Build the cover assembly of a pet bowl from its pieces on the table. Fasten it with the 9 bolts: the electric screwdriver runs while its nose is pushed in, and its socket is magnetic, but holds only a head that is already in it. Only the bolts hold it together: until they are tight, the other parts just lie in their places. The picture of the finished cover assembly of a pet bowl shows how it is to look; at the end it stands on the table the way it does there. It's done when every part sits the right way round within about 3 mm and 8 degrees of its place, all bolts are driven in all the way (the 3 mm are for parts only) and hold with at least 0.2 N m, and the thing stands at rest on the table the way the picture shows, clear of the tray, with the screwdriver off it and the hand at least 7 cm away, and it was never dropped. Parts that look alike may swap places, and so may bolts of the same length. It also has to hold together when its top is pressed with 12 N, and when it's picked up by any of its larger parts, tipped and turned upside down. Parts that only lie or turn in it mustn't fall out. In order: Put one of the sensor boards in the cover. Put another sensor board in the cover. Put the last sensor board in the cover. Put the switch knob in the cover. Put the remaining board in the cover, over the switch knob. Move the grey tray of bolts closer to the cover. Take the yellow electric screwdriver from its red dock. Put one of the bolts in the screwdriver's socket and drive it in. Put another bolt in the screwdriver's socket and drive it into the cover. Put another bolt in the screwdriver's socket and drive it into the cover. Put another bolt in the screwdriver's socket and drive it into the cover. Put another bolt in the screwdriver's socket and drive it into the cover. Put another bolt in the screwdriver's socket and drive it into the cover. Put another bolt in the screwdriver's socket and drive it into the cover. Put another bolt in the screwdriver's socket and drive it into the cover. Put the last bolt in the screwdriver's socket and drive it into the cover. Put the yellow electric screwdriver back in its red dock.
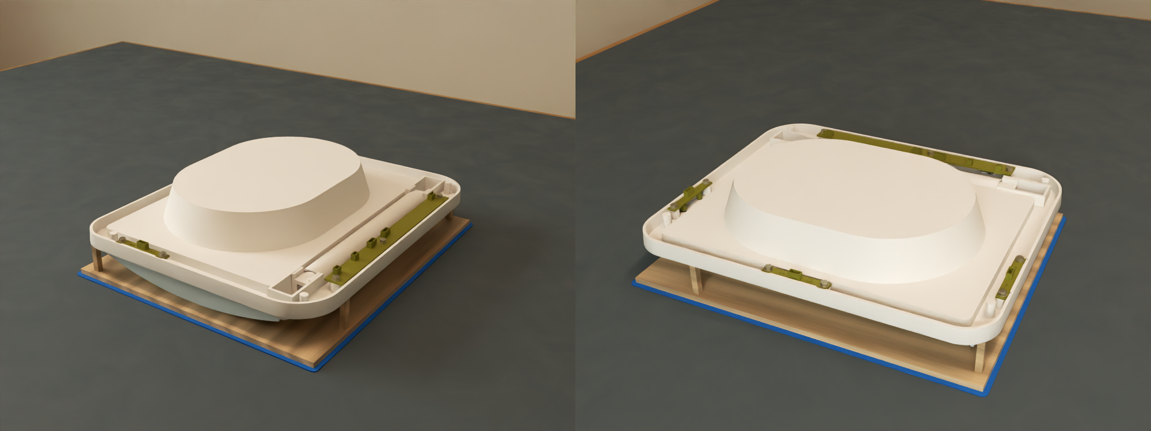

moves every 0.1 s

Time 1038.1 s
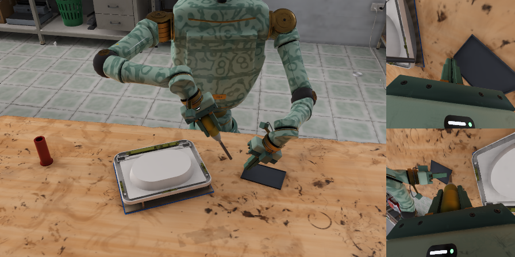C537 R521682490549587494414548485033e430638528 L550723490448585510586551508002e610686549

L494498498515476503500e497502501
L494498498515476503500
L493498498516476502500
L493497498517476502500
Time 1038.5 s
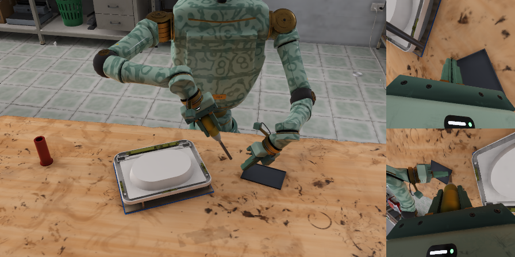C537 R521682490549587494414548485033e430638528 L548722489442581509575548546002e610687549

L493497498517477503500
L494497498517477503500
L494496498518477503500
L494495499518478503500
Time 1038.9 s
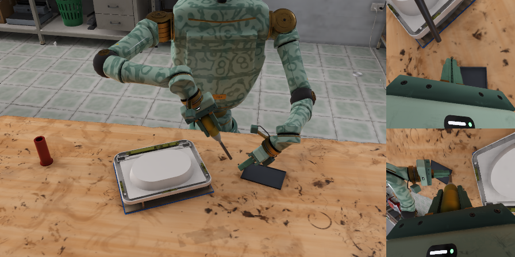C537 R521682490549587494414548485033e430638528 L545721488435575509547531583002e609686549

L493495499518479503500
L493494500518480502500e497501500
L493493500518481502500
L493492500514485502500
